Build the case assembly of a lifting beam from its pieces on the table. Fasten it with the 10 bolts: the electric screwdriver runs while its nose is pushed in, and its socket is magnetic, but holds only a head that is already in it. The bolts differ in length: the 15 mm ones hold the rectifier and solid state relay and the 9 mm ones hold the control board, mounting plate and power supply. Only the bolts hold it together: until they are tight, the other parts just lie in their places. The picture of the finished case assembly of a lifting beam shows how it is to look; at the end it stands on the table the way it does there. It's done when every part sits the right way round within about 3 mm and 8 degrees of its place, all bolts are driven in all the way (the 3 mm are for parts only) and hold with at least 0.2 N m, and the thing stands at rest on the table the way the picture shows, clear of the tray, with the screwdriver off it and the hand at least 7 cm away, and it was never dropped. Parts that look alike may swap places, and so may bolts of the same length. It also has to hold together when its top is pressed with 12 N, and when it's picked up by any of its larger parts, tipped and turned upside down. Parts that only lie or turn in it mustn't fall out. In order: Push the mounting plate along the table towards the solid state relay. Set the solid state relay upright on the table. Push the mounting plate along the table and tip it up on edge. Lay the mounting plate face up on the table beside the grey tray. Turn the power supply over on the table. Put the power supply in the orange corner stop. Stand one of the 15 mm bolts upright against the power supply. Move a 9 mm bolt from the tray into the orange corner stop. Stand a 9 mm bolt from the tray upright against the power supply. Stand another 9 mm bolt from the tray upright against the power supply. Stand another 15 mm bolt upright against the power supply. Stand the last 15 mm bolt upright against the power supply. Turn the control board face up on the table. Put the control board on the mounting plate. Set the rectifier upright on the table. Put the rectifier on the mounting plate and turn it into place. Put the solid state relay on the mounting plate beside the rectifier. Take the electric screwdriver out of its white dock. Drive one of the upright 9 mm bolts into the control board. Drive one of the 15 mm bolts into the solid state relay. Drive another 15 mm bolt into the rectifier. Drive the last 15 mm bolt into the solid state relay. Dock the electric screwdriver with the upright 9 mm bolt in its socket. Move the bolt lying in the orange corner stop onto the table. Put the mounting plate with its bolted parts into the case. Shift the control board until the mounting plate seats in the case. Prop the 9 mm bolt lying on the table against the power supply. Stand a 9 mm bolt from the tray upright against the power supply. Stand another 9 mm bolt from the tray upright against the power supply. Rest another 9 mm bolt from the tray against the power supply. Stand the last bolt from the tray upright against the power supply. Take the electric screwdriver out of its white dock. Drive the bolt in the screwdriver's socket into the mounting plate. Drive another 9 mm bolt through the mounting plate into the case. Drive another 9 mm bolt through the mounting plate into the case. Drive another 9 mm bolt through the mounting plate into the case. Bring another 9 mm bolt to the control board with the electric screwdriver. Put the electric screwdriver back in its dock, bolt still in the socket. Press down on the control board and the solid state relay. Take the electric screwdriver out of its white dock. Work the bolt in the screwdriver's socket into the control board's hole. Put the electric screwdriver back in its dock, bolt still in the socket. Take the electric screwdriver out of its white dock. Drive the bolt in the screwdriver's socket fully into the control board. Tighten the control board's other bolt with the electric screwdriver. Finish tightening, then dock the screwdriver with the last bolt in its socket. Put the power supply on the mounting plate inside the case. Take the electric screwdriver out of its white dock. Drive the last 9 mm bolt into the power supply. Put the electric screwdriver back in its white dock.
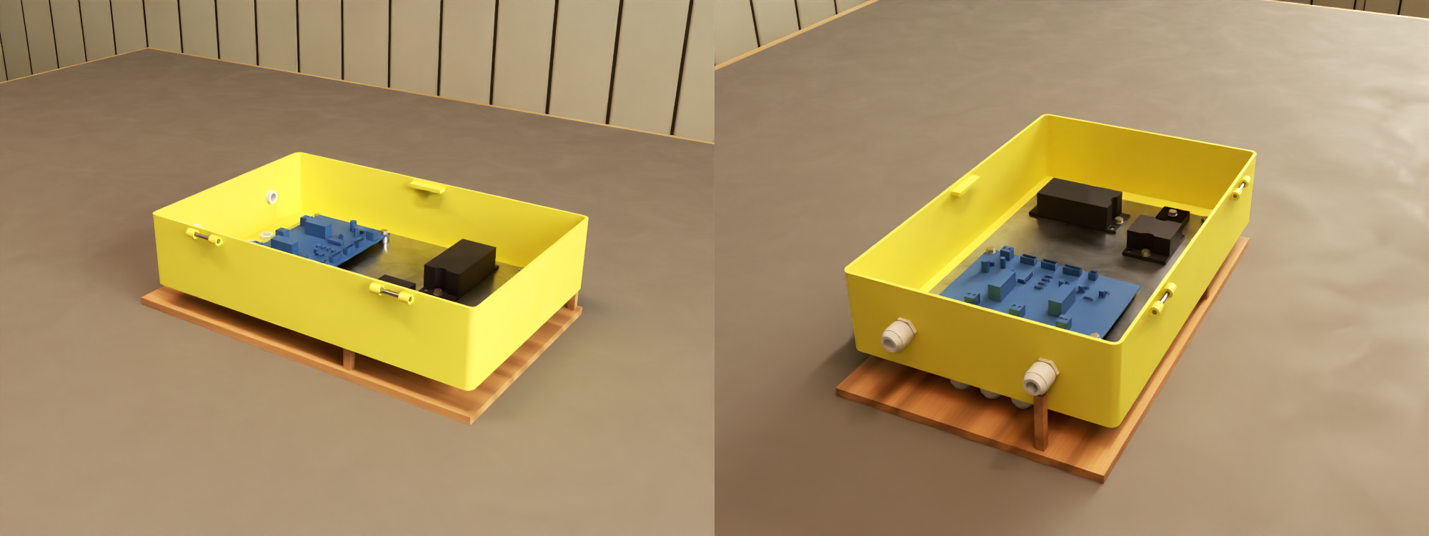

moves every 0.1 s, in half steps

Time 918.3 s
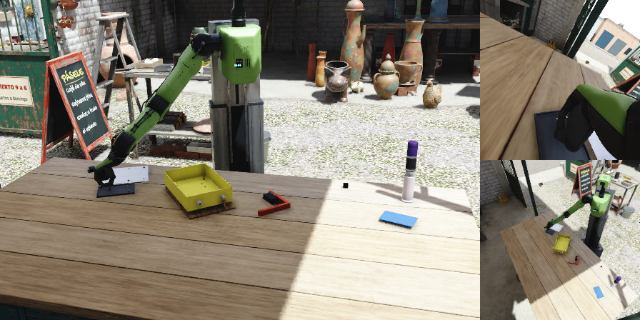C521 R360698700495599491411500546000t518541606i519554607m507544566r490542559e408635763

R505432497502498508500
R514422498500496509500
R523418498497492512500
R536424501495490513500
